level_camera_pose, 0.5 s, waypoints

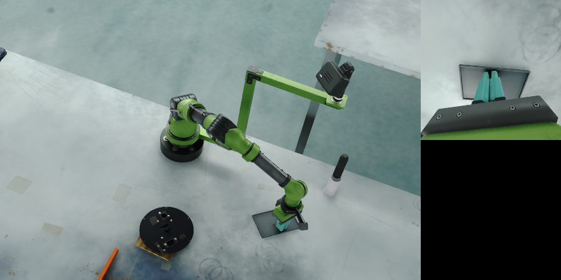R 391 1604 1031, -2 100 3, -82 0 -58, 6. Camera 2383, 6 75 66, 100 -9 0
R598901508498600503418500442006

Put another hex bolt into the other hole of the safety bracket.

R591896505506600502403506475004
